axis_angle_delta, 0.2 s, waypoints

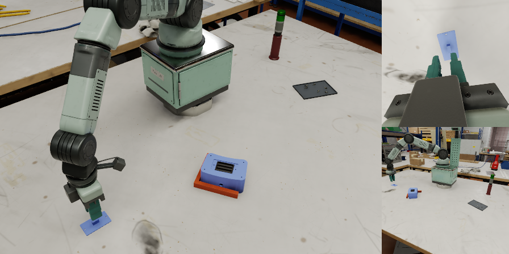R 288 -537 67, 0 1 -100, -100 5 0, 22. Camera 875 -688 816, -59 48 -65, 63 78 0

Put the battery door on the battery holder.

position: -0.7 -2.0 -2.1; rotation: -0.12 0.00 0.99 2.1
